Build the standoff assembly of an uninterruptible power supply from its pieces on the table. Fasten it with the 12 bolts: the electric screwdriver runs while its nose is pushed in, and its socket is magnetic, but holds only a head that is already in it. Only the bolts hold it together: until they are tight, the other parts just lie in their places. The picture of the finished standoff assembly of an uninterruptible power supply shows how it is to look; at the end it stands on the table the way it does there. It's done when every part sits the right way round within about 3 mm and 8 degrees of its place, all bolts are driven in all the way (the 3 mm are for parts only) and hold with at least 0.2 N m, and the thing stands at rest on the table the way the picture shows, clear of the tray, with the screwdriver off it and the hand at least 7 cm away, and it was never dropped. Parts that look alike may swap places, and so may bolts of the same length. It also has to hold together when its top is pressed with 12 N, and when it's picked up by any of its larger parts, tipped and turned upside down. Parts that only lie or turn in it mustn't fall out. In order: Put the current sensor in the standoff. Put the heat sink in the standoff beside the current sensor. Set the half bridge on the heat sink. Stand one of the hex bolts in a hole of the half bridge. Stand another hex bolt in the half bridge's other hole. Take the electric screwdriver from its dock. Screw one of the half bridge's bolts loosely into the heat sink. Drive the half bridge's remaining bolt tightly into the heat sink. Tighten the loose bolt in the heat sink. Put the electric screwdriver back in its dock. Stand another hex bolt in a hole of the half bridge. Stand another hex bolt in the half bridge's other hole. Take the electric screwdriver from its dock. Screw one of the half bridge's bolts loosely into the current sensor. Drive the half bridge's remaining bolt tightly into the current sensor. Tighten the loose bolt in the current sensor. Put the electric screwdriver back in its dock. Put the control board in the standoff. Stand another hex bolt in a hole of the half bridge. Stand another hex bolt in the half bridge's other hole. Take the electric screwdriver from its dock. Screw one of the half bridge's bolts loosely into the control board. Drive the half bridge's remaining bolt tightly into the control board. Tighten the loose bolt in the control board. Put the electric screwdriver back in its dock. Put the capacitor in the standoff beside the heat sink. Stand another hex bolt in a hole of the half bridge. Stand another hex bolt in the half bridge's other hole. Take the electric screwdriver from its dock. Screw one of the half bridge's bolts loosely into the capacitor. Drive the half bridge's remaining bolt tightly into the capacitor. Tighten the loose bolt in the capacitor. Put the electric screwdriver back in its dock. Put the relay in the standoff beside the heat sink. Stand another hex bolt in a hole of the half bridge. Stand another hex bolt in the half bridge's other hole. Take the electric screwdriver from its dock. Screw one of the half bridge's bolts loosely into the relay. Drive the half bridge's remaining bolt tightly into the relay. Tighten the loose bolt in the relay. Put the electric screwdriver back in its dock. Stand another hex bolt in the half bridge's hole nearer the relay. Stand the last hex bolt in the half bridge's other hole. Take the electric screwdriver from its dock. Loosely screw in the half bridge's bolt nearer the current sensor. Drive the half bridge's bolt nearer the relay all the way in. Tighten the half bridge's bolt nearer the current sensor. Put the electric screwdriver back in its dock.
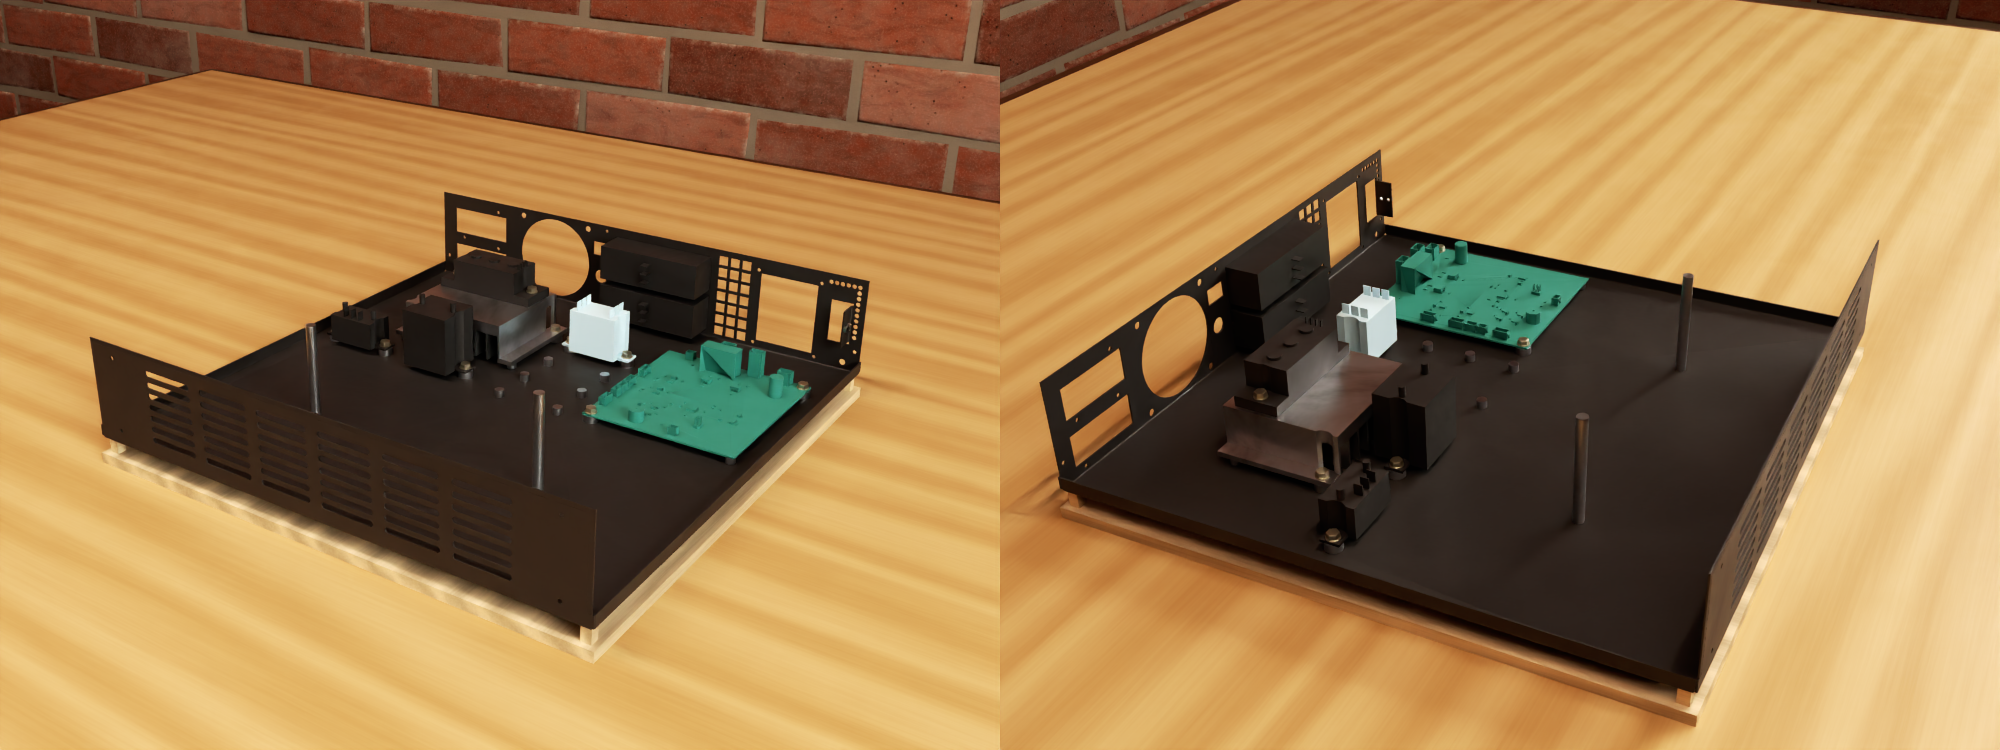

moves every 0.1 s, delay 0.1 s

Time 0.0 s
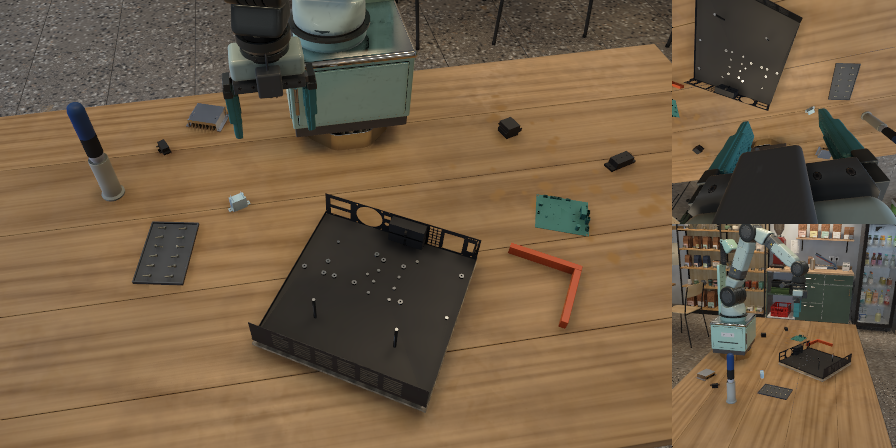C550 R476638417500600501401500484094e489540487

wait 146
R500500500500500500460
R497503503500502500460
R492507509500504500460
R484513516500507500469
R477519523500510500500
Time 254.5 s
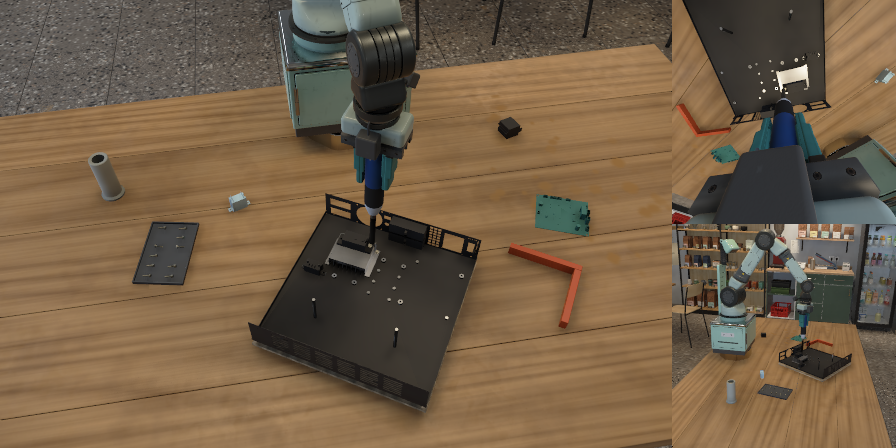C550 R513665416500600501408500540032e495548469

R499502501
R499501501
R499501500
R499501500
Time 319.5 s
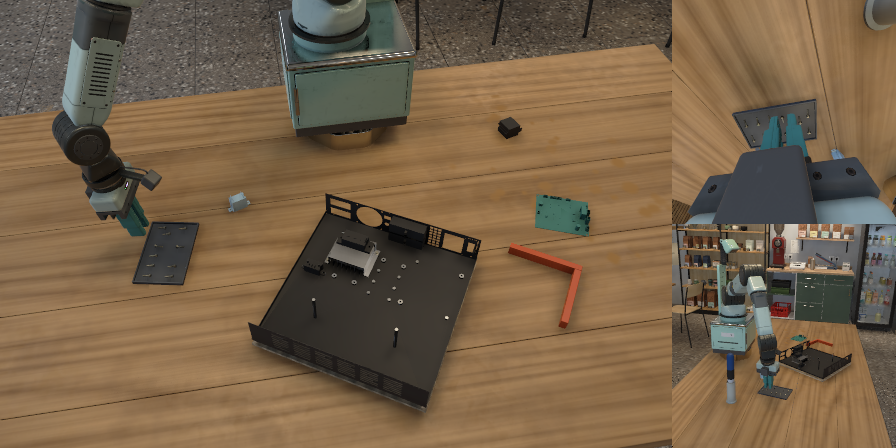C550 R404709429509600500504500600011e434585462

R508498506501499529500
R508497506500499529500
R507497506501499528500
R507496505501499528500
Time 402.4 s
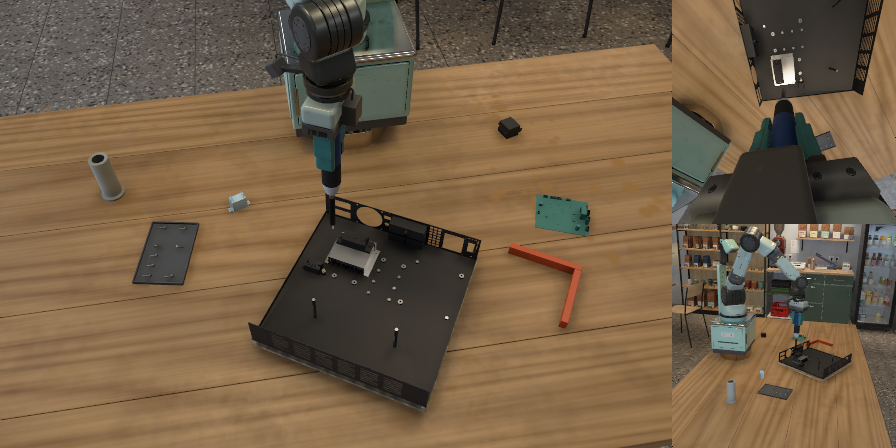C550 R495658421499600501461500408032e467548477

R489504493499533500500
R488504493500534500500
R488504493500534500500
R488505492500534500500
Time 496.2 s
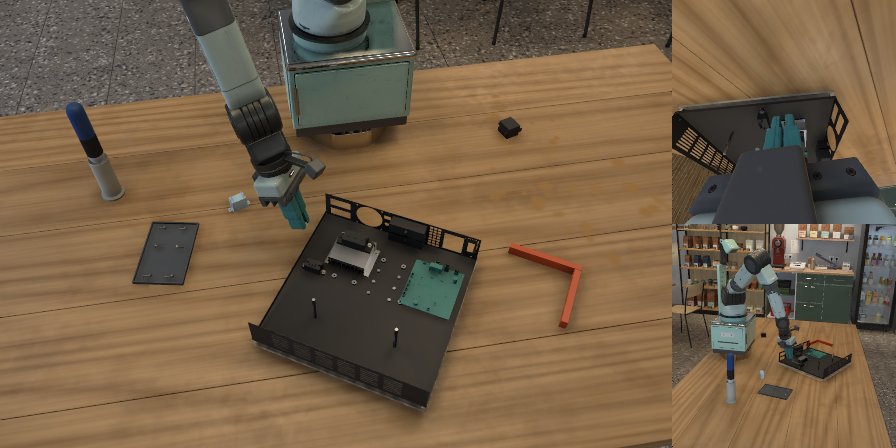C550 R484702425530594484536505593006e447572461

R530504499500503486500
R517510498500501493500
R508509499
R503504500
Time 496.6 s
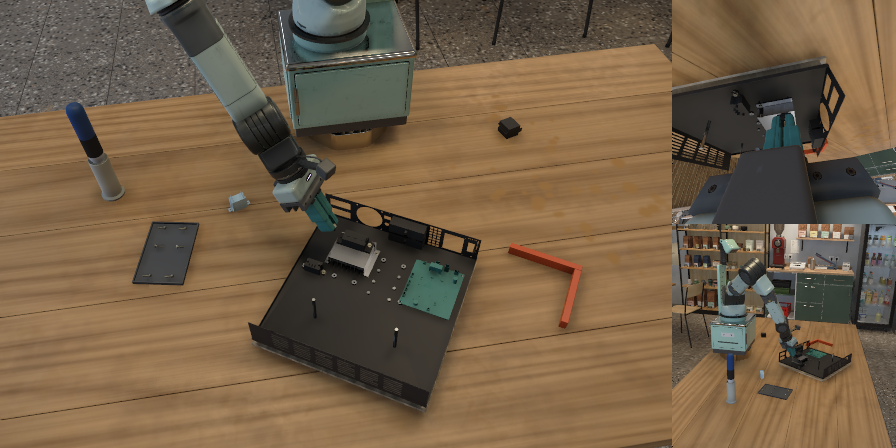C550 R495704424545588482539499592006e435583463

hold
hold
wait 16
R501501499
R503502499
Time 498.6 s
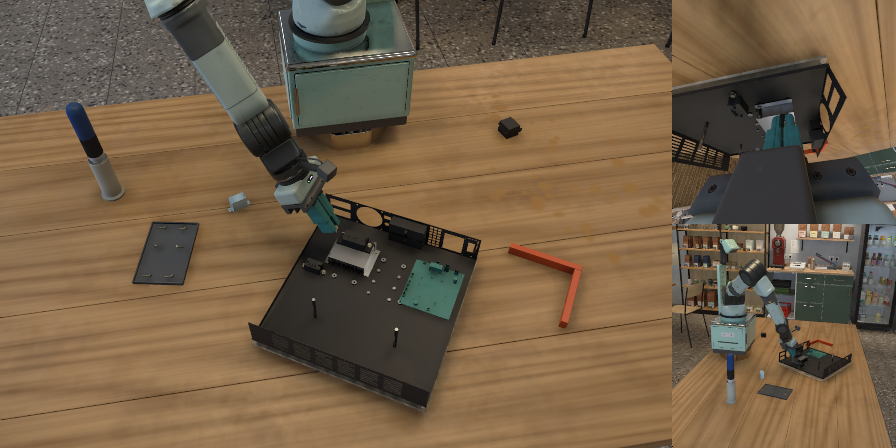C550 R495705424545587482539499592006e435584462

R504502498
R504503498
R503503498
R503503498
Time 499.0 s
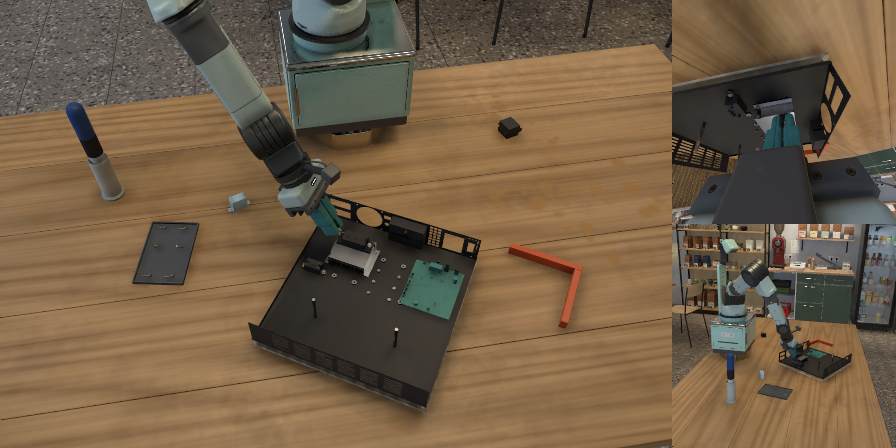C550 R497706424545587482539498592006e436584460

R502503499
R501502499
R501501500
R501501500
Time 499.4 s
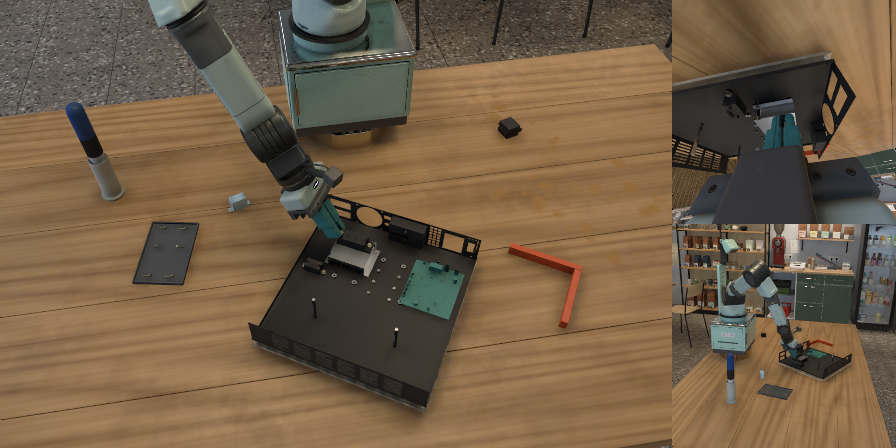C550 R497707423545587482539499592006e438585458

R500502500
R499502500
hold
R500501499
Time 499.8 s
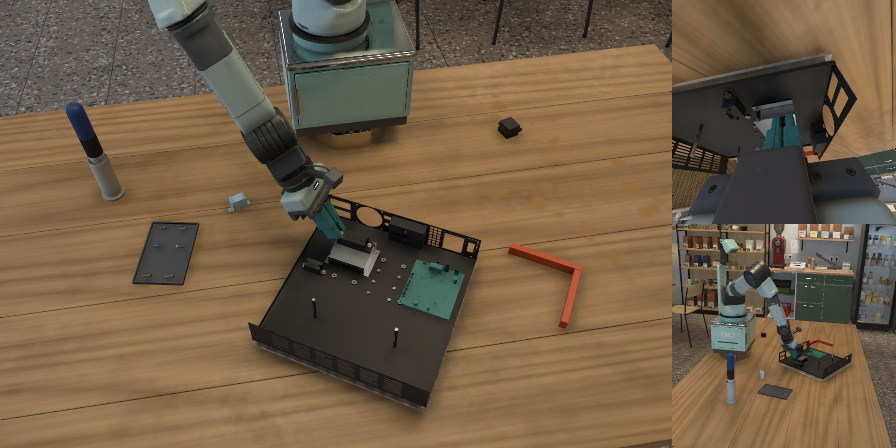C550 R497707423545587482539499592006e438585458

hold
R501501500
hold
R501501501
hold
R500501500
R500501500
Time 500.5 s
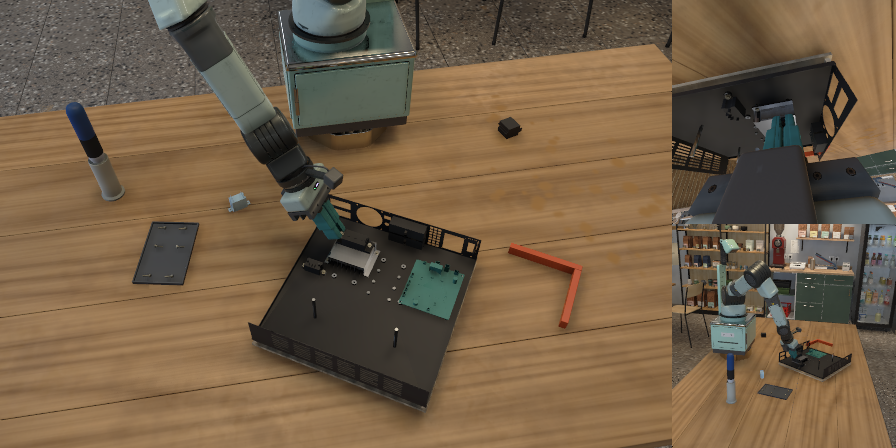C550 R497708423545587482539499592006e438586457

hold
R501501500
R501502500
R500502500
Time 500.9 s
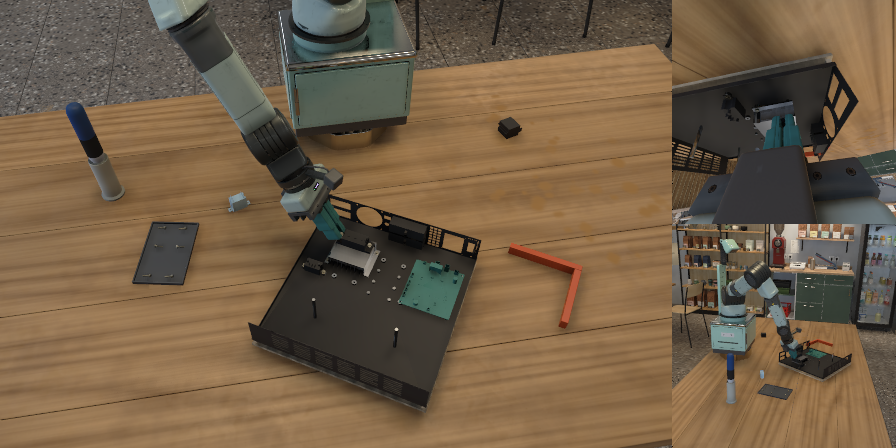C550 R497708423545587482539499592006e438586457

R500502500
R500502500
R500502500
R500502500
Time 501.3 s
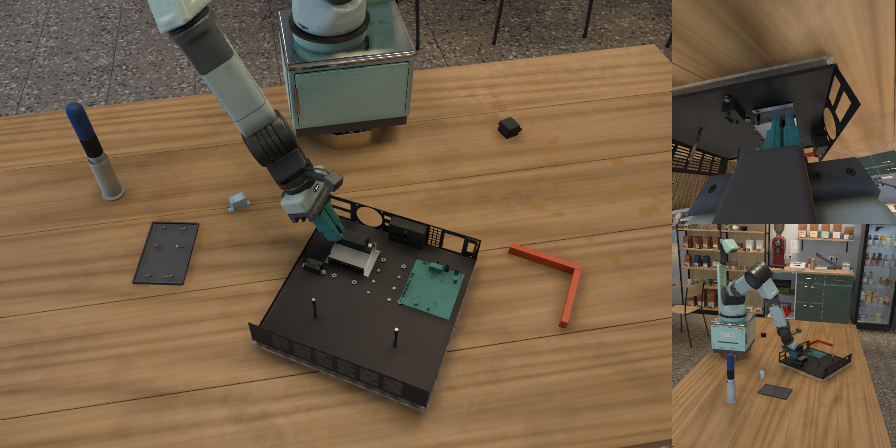C550 R497709423545587482539499592006e438587457

R500502500
hold
R500500500
hold
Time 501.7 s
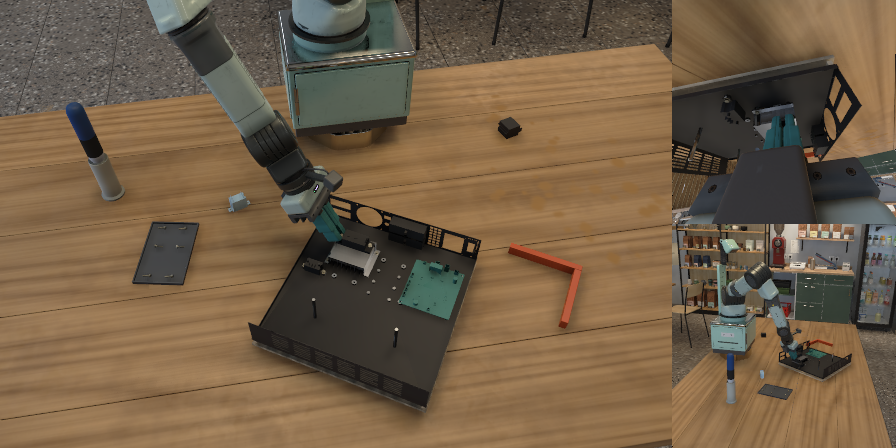C550 R497709423546587482539499592006e438587457

hold
hold
hold
hold
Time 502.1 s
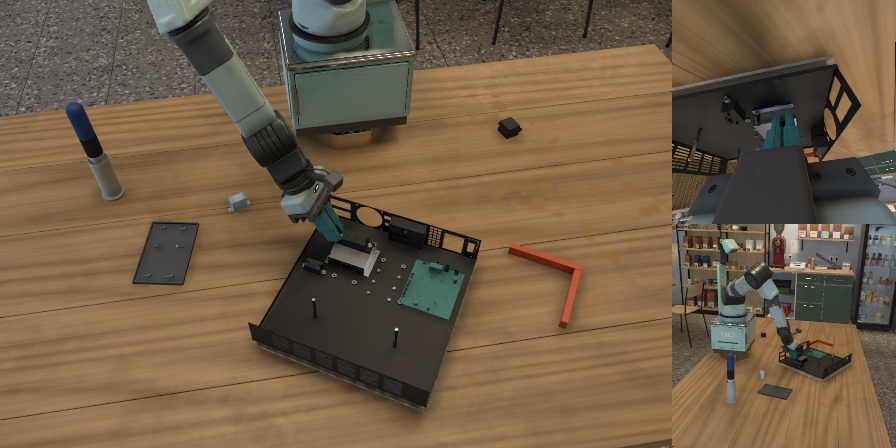C550 R497709423545587482539499592006e438587457

hold
hold
hold
hold
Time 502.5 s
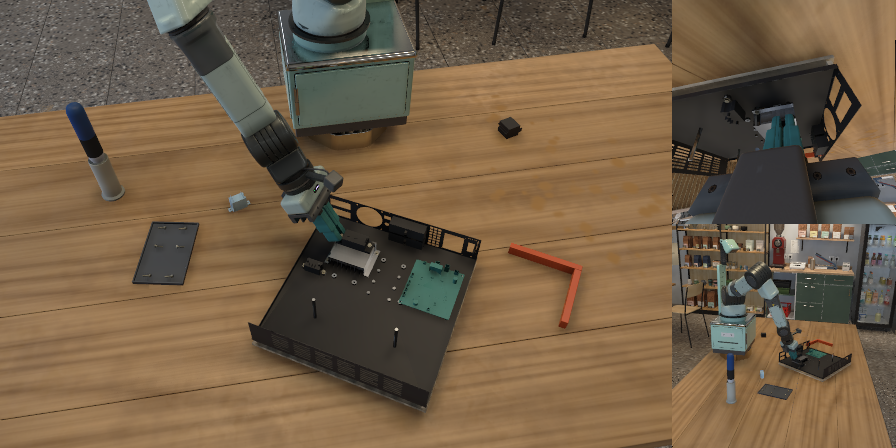C550 R497709423545587482539499592006e438587457

hold
hold
hold
hold
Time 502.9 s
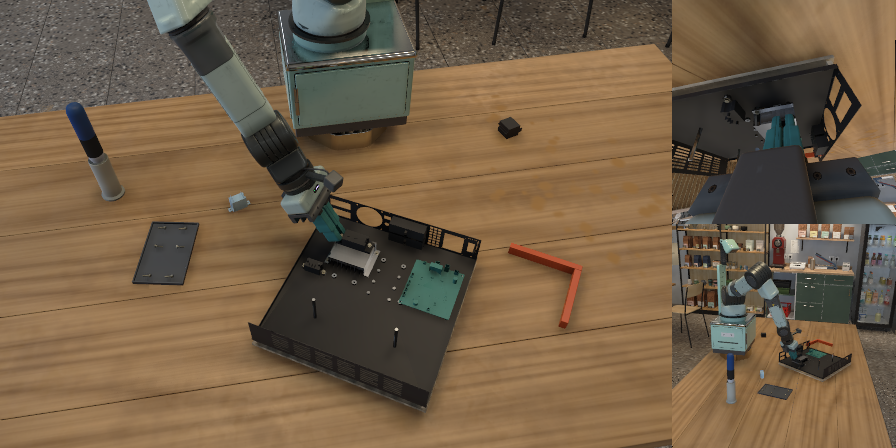C550 R497709423545587482539499592006e438587457

hold
hold
hold
hold
hold
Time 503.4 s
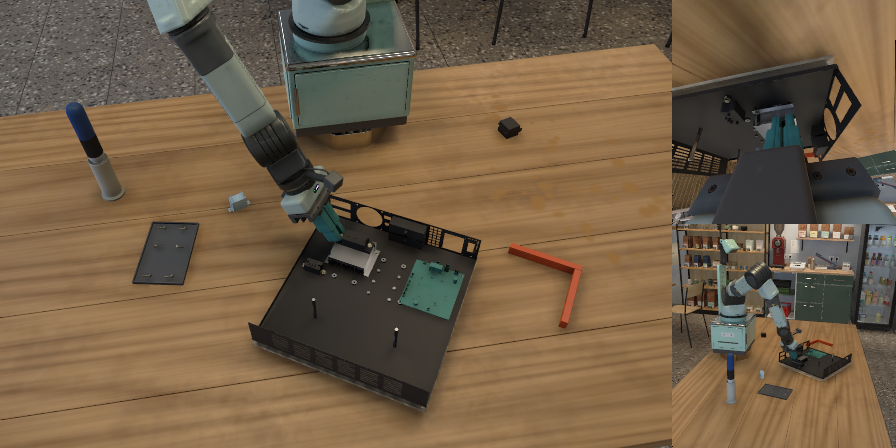C550 R497709423545587482539499592006e438587457

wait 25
R500499500
R500499500500501500509
hold
hold
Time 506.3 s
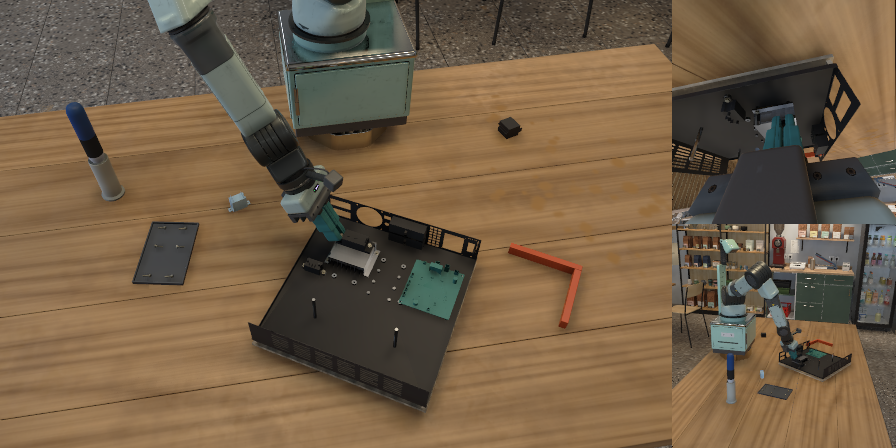C550 R497709423545587482540499592006e438586457

hold
hold
hold
R500498500
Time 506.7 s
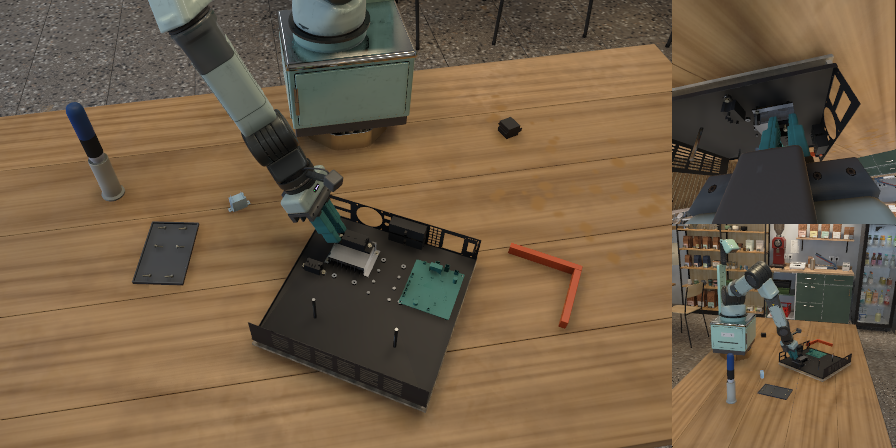C550 R497709423545587482540499592015e438586457

R499495500
R497489501
R494482502501500501500
R486475505503502503540
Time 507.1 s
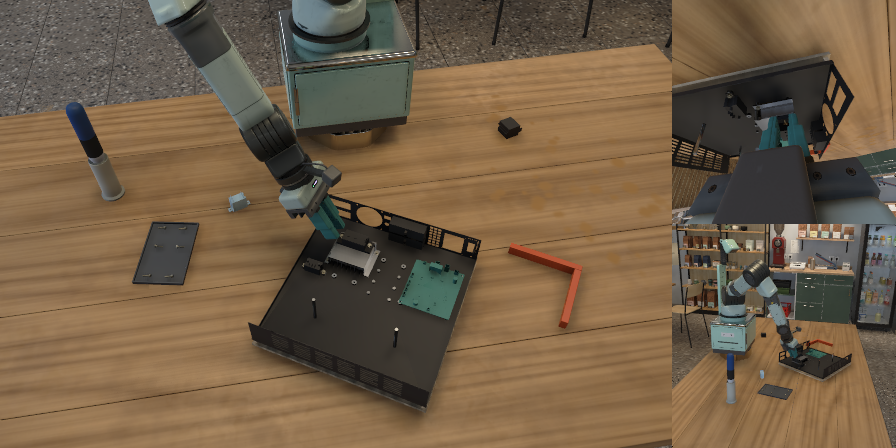C550 R497705423545588482540498592015e437585459

R474471510505504507540
R465469513507506510537
R460469514509508512500
R457471515509509512500e513466530
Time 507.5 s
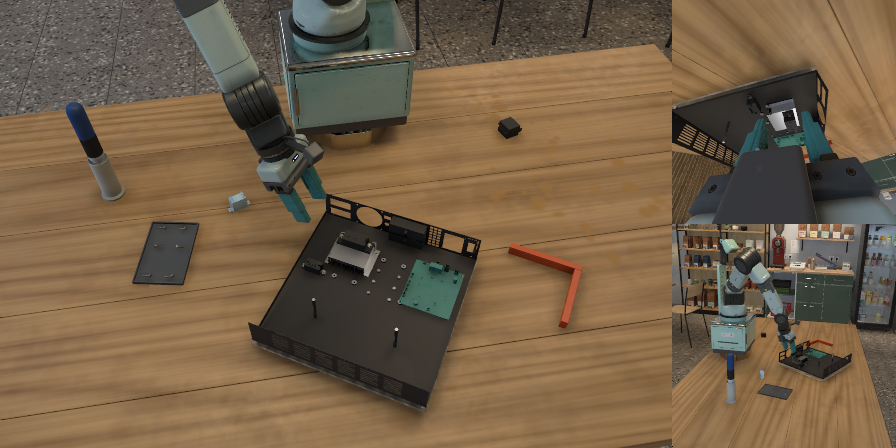C550 R484692428533594487547496588056e438571470

R458474514507508511500
R458475514506508509500
R456476515505509508500e505481530
R456478515505509506500
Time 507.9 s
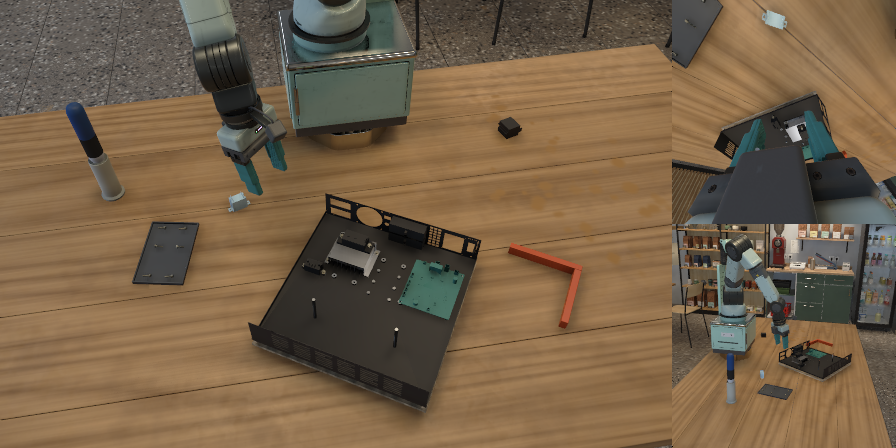C550 R465680434517598493559496581058e444558483

R456479515504509505500
R456479515503510504500
R455480515502510503500
R455481515502510502500e499495523
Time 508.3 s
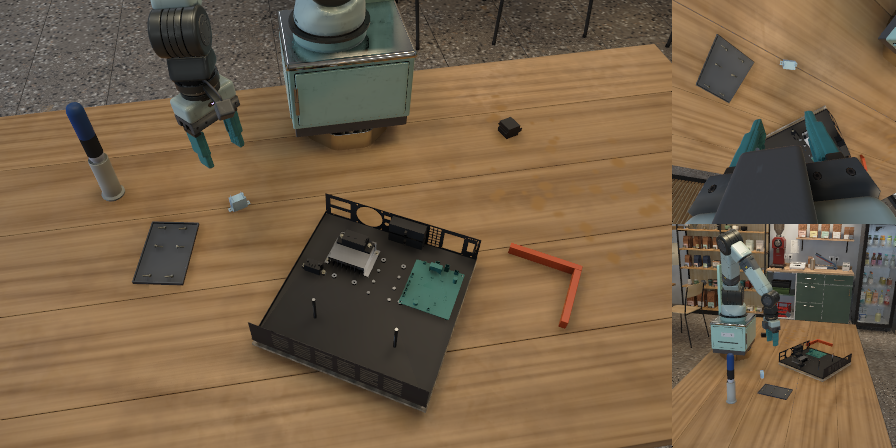C550 R448672440510599496569496572058e445552496

R455482516502510502500
R456483515502510502500
R456484515502510502500e497500516
R455485516501510502500
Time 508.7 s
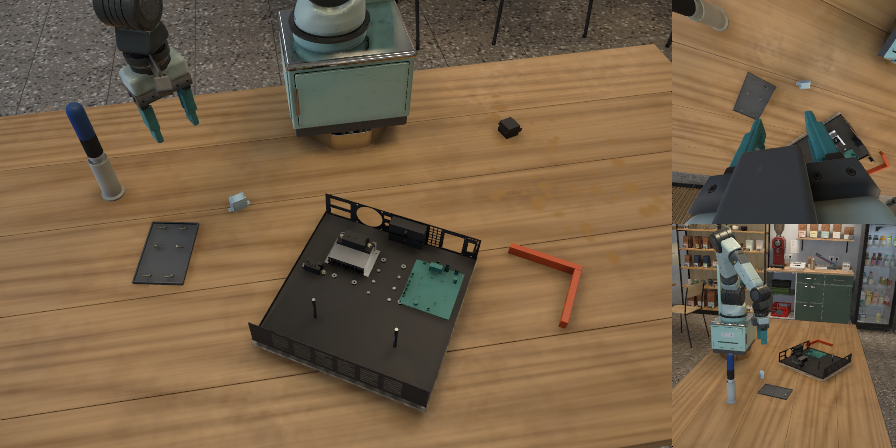C550 R426663448506600498581496559058e445550505

R454486516501510502500
R454487517501510502500
R454489517501510501500e489507509
R453492516501511501500
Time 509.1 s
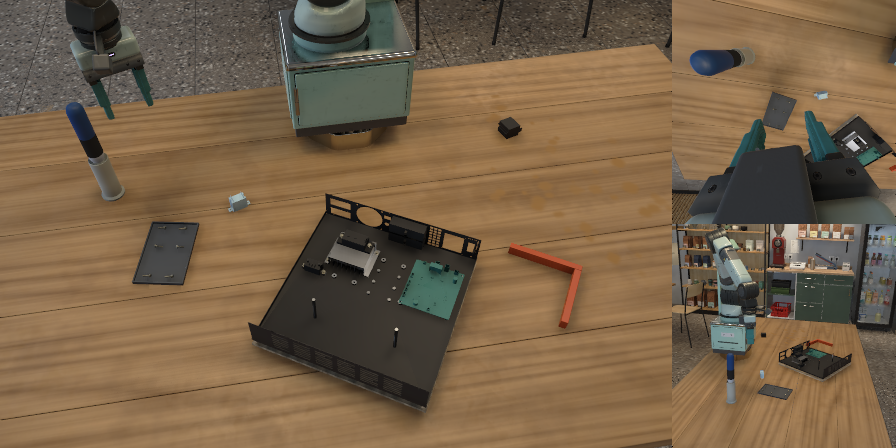C550 R406657455504600499589497546058e443551510

R452496516502511502500
R456499514501510502500e483513503
R460501513501509502500
R469504510501507502500
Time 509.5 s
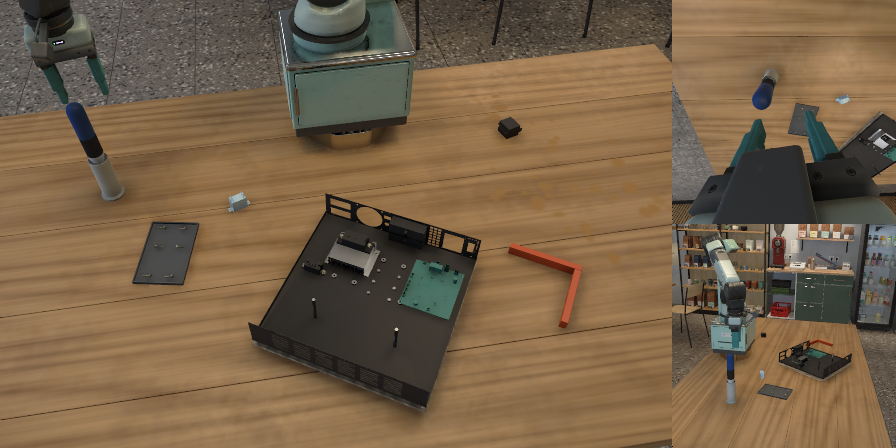C550 R386655462502600500595498531058e436556512

R482509505500504501500
R491510503500502501500
hold
hold
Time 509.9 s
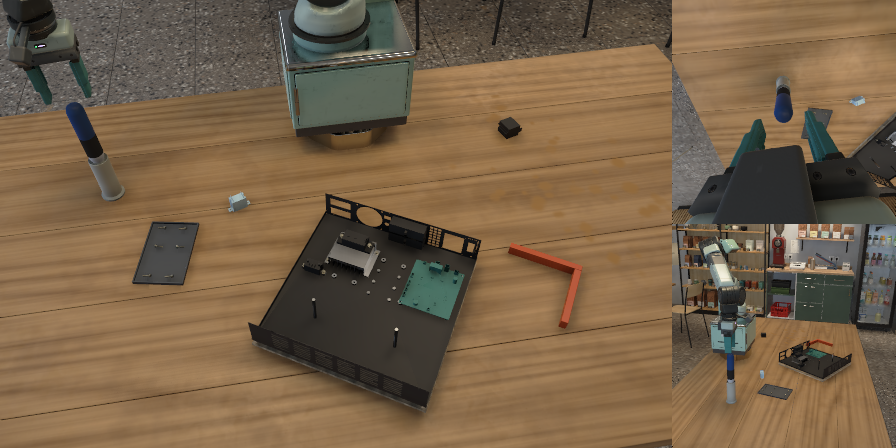C550 R378658464500600500597499525058e431560512

hold
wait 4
R500502500
R500510500
R500519499e491509500
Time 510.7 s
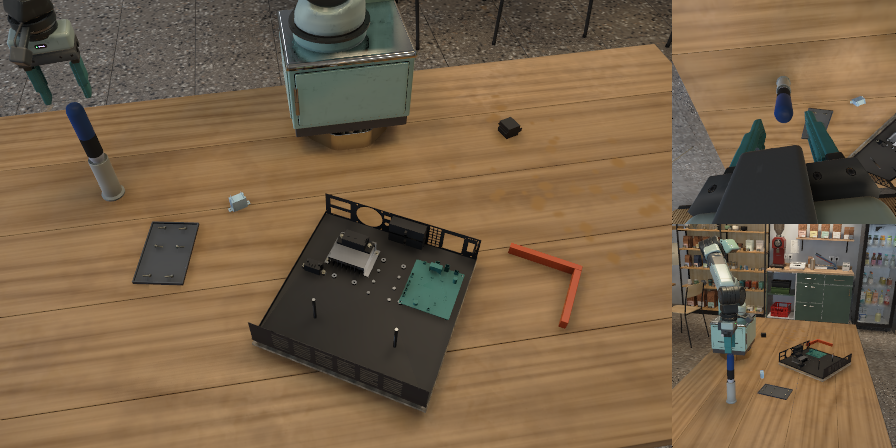C550 R378659464500600500597500525058e431560512

R500529499500500499500
R501536500
R501535500
R500527499
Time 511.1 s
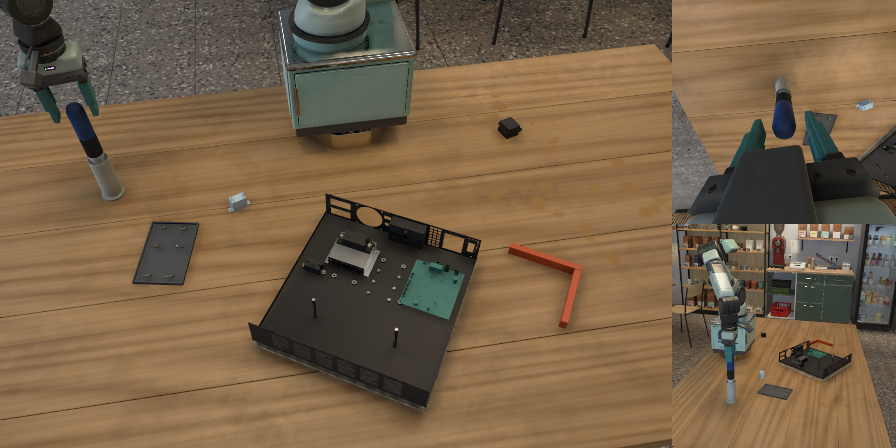C550 R379671464501600500597499525058e426566511

R500519500
R500512500500500500460e494507501
R500506500500500500460
R499501500500500500460
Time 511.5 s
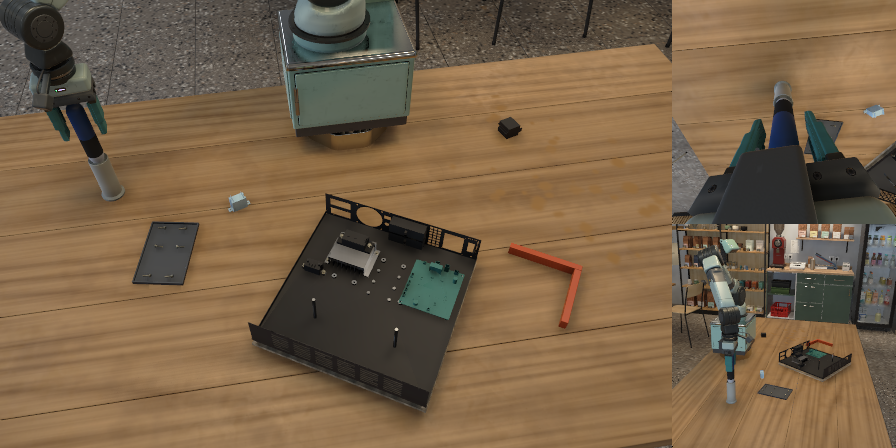C550 R379680464501600501597499526055e422570509

R500499500500500500460
R500500500
hold
hold
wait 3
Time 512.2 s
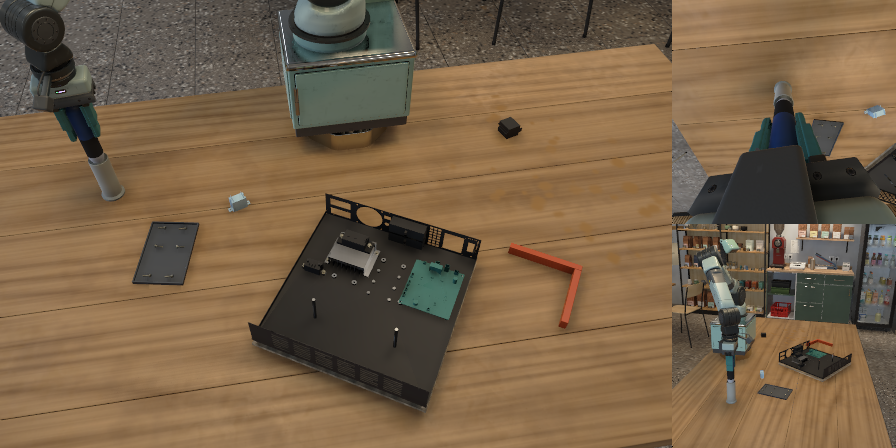C550 R378680464501600500597499526033e422570509

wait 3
R500499500
R500495500
R500490500
R500479500
R500468501
R500458500500500501500
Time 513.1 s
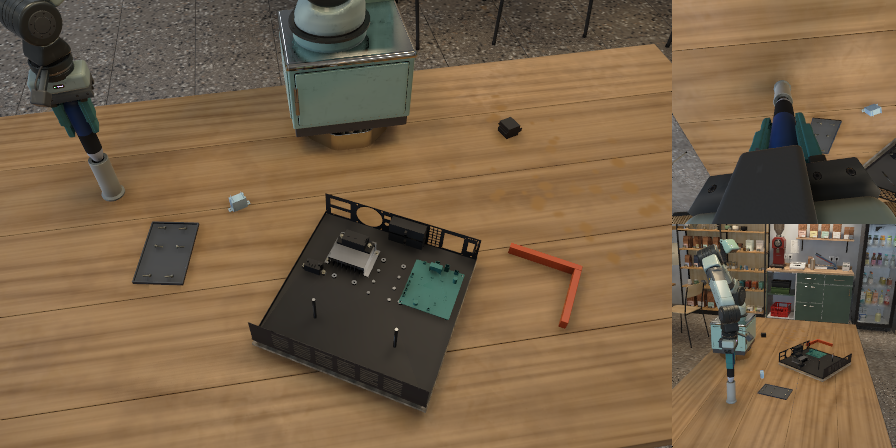C550 R379676464501600501597499525033e424568510

R500453500e518480508
R500455500
R500462500
R500471499
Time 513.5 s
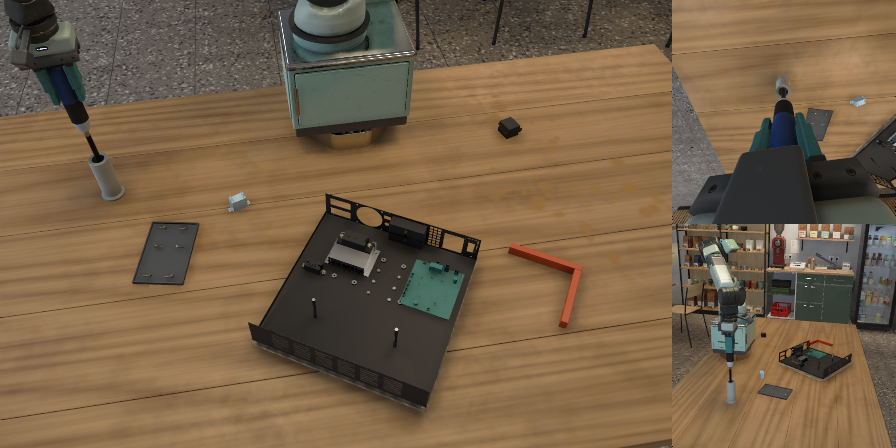C550 R379657464500600501597499525033e431560513

R500481500
R500490500
hold
hold
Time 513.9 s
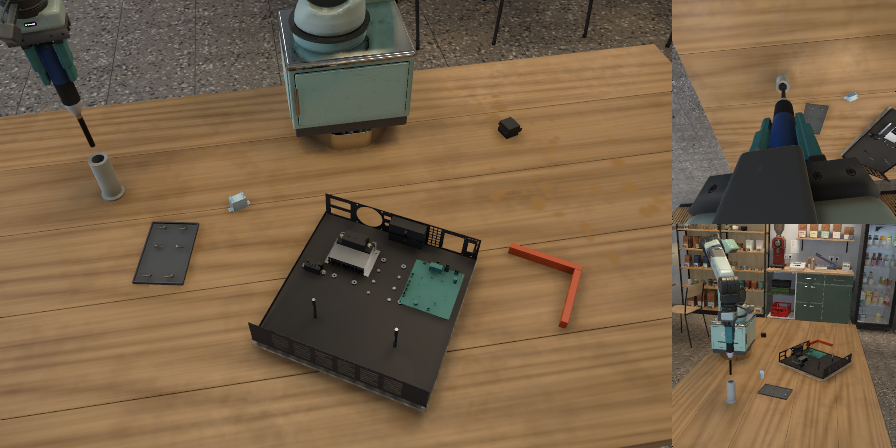C550 R379648464501600500597499525033e435557513

R500499500
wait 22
R507499498500496500500
R517500494500491500500e506495503
R530501489500484501500
R542503485500478500500
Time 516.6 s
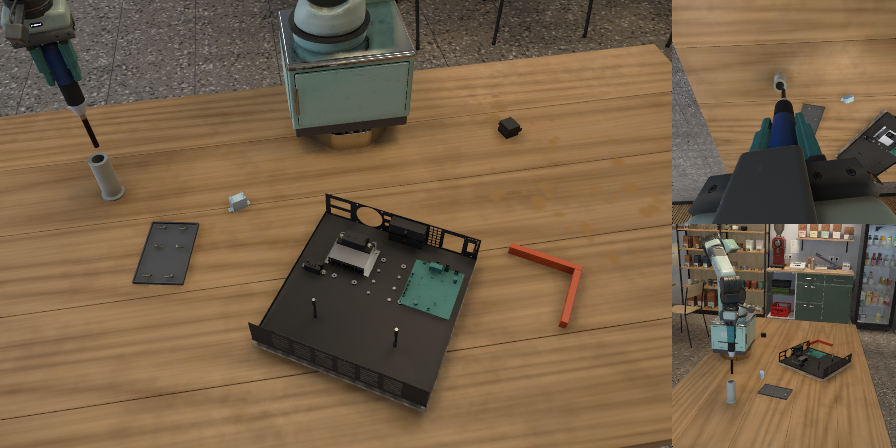C550 R382648463500600501595500532033e436556513

R548503482500475500500e516488499
R549503482500475499500
R550503482500474499500
R549502482500475500500
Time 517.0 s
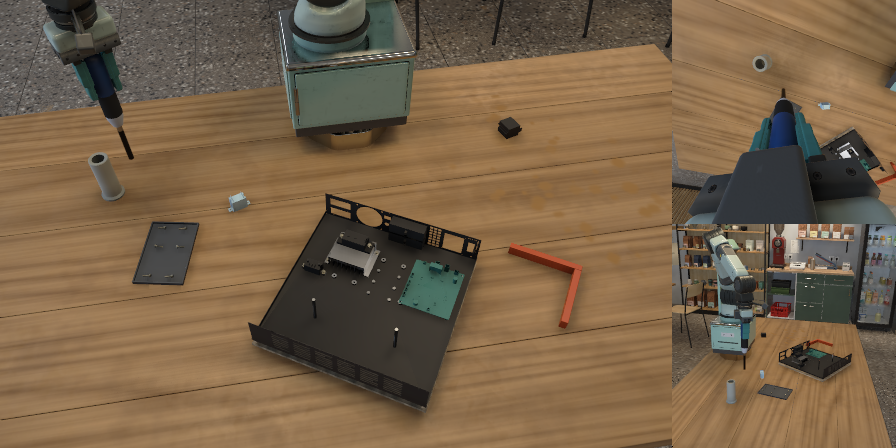C550 R402650455500600500577500563033e443550513

R551503482500474500500e513493494
R549503483500474499500
R549503483500474499500
R549503482500474500500e507497490
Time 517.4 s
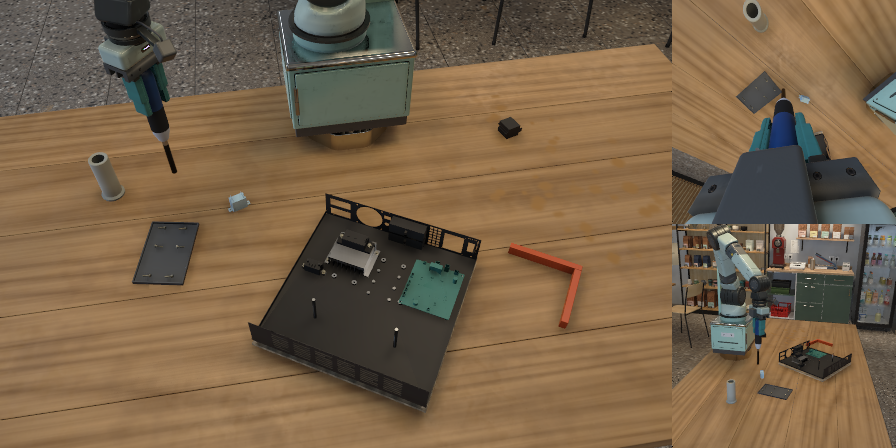C550 R424652448500600500546500589033e449547510

R548503482500475500500
R549503482500475499500
R551504482500474499500e502502484
R551504482500474500500
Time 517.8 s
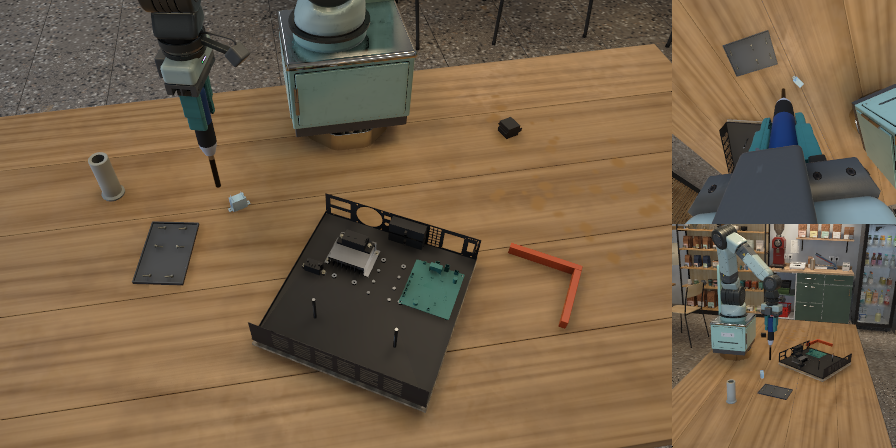C550 R446654440500600501509499600033e452546504

R551504482500474500500
R551504482500474499500e499507475
R549503482500475499500
R548503482500475500500e500510471
